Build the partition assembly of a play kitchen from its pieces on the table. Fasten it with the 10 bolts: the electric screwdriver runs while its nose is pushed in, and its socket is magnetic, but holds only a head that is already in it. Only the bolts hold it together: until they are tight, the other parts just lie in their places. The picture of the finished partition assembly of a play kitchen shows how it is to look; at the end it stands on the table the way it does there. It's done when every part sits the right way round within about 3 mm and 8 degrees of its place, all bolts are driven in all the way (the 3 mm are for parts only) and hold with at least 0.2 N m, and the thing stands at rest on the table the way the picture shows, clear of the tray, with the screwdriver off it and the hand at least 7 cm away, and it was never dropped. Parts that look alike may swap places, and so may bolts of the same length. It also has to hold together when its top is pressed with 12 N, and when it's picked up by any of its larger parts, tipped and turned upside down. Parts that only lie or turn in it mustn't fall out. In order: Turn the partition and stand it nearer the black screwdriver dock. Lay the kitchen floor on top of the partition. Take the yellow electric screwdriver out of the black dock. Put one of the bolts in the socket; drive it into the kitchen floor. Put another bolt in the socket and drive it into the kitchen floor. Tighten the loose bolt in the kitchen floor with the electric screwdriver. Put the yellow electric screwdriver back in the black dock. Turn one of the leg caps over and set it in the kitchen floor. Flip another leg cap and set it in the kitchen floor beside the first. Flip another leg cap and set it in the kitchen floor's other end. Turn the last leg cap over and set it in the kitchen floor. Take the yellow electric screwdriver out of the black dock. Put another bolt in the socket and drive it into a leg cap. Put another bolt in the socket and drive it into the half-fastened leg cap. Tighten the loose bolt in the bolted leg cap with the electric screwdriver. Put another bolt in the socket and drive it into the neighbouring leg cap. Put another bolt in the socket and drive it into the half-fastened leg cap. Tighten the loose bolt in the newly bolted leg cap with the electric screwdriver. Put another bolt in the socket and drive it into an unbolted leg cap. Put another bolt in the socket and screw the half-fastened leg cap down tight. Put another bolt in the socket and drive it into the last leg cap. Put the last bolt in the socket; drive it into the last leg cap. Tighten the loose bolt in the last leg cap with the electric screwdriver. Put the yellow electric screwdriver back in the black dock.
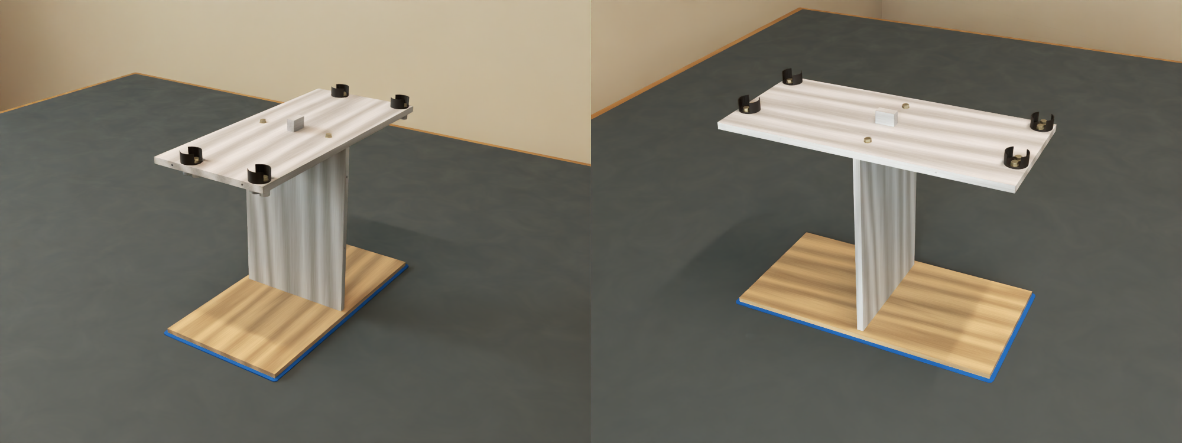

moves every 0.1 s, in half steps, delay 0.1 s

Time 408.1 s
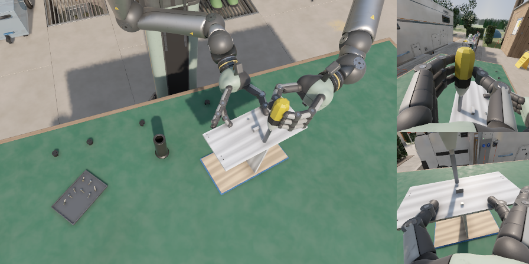C561 R537665357532531410406501467096t500442645i523601630m500556647r477597634e445655446 L549632338418500443443499582027t500524645i523480647m500480646r477479646e623594449

L497502501
L497498503
L498494504
L499494502
L497492501
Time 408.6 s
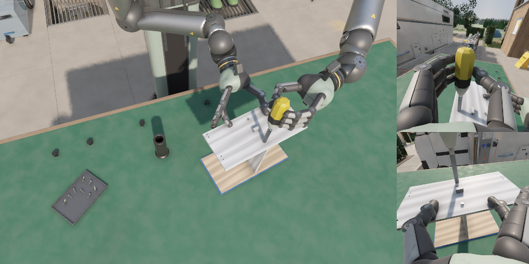C561 R537665357532531410406501467096t500442645i523601630m500556647r477597634e445655446 L549631338418501443443499582027t500524645i523480647m500480646r477479646e623594449

L497490501
L497482501
L495472502
L492472509
L488480519
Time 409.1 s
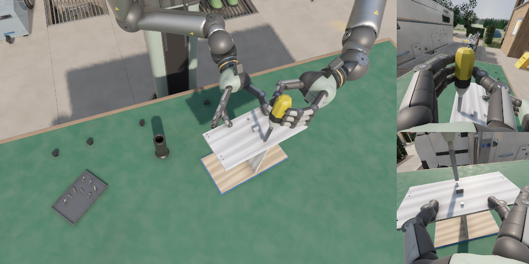C561 R537665357532531410406501467096t500442645i523601630m500556647r477597634e445655446 L549627339418501443443499582027t500524645i523480647m500480646r477479646e624592451

L482488531
L474494543
L470496548e509490524
L470498548
L472502544
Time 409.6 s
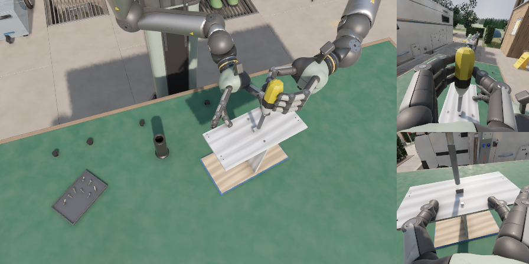C561 R537665357532531410406501467097t500442645i523601630m500556647r477597634e445655446 L544625347418501443443499582027t500524645i523480647m500480646r477479646e626590456

L476506540500502500500
L484508528
L490510513
L494510504
L497508501
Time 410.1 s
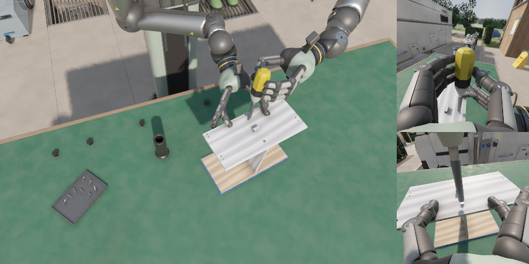C561 R537665357532531410406501467097t500442645i523601630m500556647r477597634e445655446 L539628356417501444444499583027t500524645i523480647m500480646r477479646e627590460

L499506502
L497504503
L497504503
L497504501
hold
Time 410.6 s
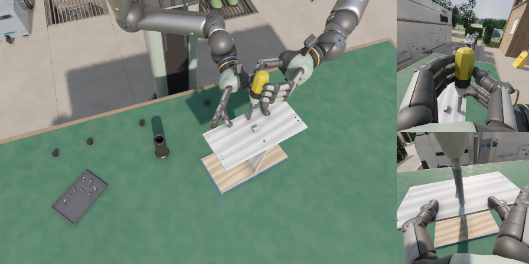C561 R537665357532531410406501467097t500442645i523601630m500556647r477597634e445655446 L539630356417501444444499583027t500524645i523480647m500480646r477479646e627591460

hold
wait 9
Lt500475489
hold
hold
hold
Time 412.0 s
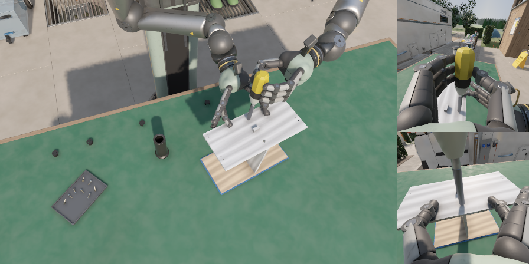C561 R537665357532531410406501467097t500442645i523601630m500556647r477597634e445655446 L539630356417501444444499583027t500524645i523480647m500479646r477479646e627592460

hold
Lt500476490r500514495
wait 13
L497498501
L497492501
hold
hold
L497498501
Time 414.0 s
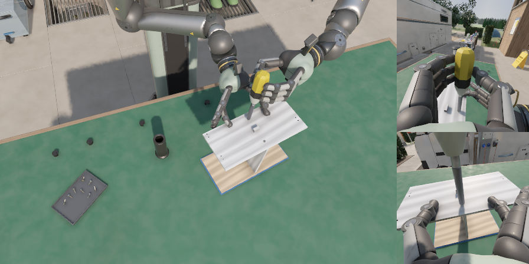C561 R537665357532531410406501467097t500442645i523601630m500556647r477597634e445655446 L539629356417501444444499583027t500524645i523480647m500479646r477479646e627591460

L497500501i500514496
L497502503
L497504503
hold
L497502501
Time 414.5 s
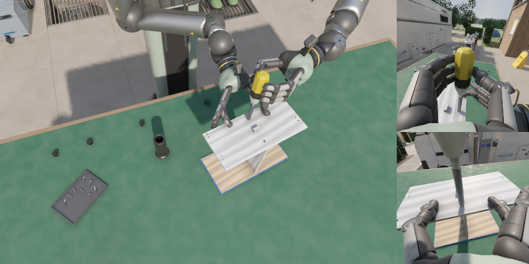C561 R537665357532531410406501467097t500442645i523601630m500556647r477597634e445655446 L539630356417501444444499583027t500524645i523479647m500479646r477479646e627592460

hold
hold
hold
hold
hold
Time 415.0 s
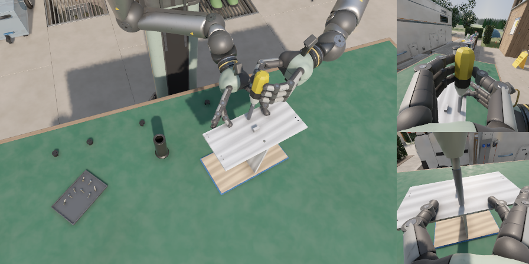C561 R537665357532531410406501467097t500442645i523601630m500556647r477597634e445655446 L539630356417501444444499583027t500524645i523479647m500479646r477479646e627592460

hold
hold
Li500515495
hold
hold
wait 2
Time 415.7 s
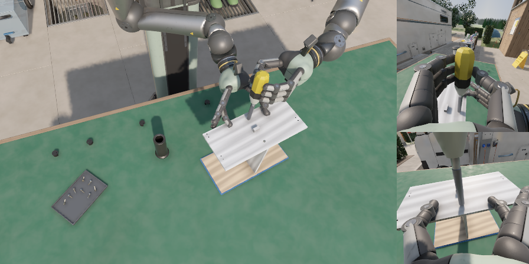C561 R537665357532531410406501467097t500442645i523601630m500556647r477597634e445655446 L539630356417501444444499583027t500524645i523479647m500479646r477479646e627592460

hold
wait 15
L497498501
L497492501
hold
hold
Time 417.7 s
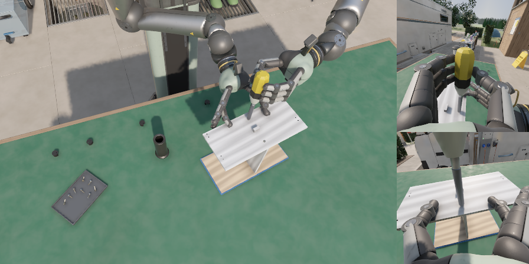C561 R537665357532531410406501467097t500442645i523601630m500556647r477597634e445655446 L539629356417501444444499583027t500524645i523479647m500479646r477479646e627591460

hold
L497500501
L497502501
L497504501
L497504501
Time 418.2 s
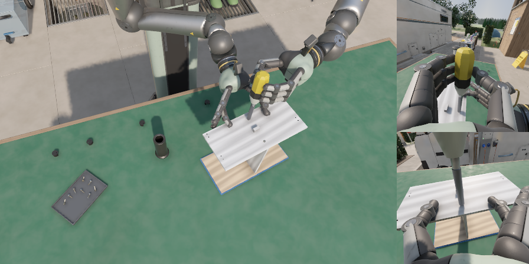C561 R537665357532531410406501467097t500442645i523601630m500556647r477597634e445655446 L539630356417501444444499583027t500524645i523479647m500479646r477479646e627592460

hold
hold
L497502501
hold
hold
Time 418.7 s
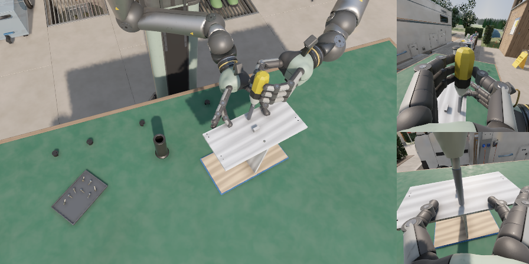C561 R537665357532531410406501467097t500442645i523601630m500556647r477597634e445655446 L539630356417501444444499583027t500524645i523479647m500479646r477479646e627592460

hold
hold
hold
hold
hold
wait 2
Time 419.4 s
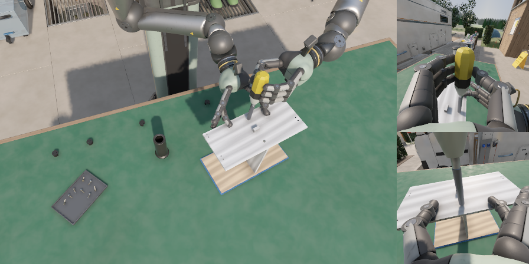C561 R537665357532531410406501467097t500442645i523601630m500556647r477597634e445655446 L539630356417501444444499583027t500524645i523479647m500479646r477479646e627592460

hold
hold
hold
hold
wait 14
L497498501
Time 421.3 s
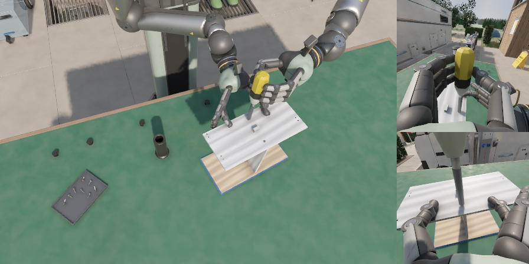C561 R537665357532531410406501467097t500442645i523601630m500556647r477597634e445655446 L539630356417501444444499583027t500524645i523479647m500479646r477479646e627592460

L497492501
hold
hold
L497498501
L497502501
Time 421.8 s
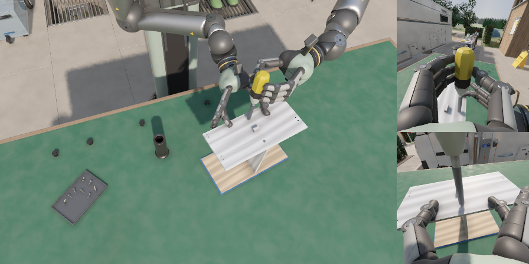C561 R537665357532531410406501467097t500442645i523601630m500556646r477597634e445655446 L539629356417501444444499583027t500524645i523479647m500479646r477479646e627591460

L497504501
L497504501
hold
hold
hold
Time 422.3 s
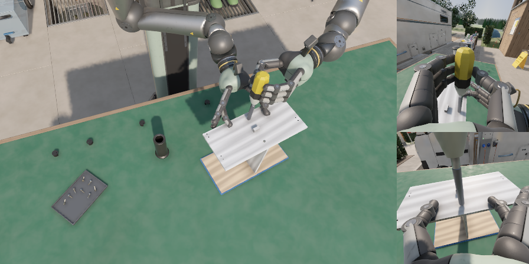C561 R537665357532531410406501467097t500442645i523601630m500556647r477597634e445655446 L539630355417501444444499583027t500524645i523479647m500479646r477479646e627592460

hold
hold
hold
hold
hold
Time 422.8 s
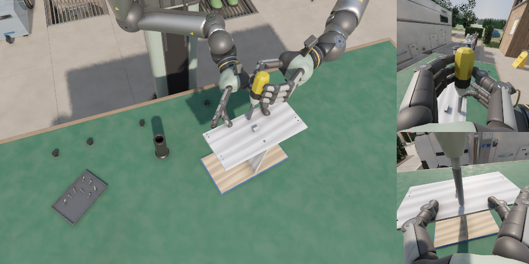C561 R537665357532531410406501467097t500442645i523601630m500556647r477597634e445655446 L539630355417501444444499583027t500524645i523479647m500479646r477479646e627592460

hold
hold
hold
hold
hold
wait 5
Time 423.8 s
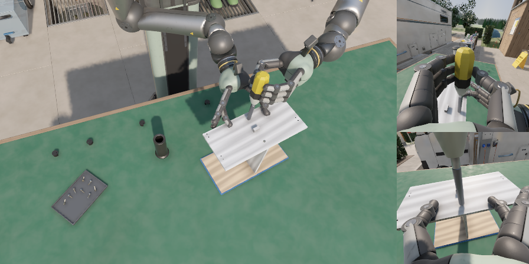C561 R537665357532531410406501467097t500442645i523601630m500556647r477597634e445655446 L539630355417501444444499583027t500524645i523479647m500479646r477479646e627592460

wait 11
L497502501
L497496501
L497492501
L497492501
hold
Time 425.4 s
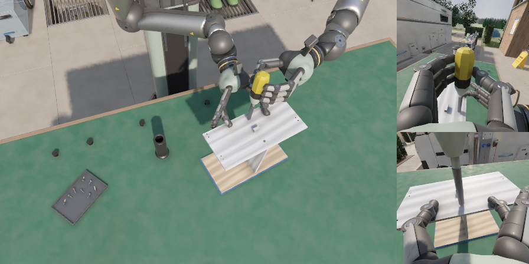C561 R537665357532531410406501467097t500442645i523601630m500556646r477597634e445655446 L539629355417501444444499583027t500524645i523479647m500479646r477479646e627592460

L497498501
L497502501
L497504503
L497504503
hold
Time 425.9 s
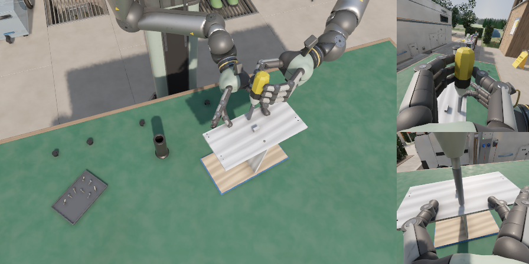C561 R537665357532531410406501467097t500442645i523601630m500556646r477597634e445655446 L539630356417501444444499583027t500524645i523479647m500479646r477479646e627592460

hold
hold
hold
hold
hold
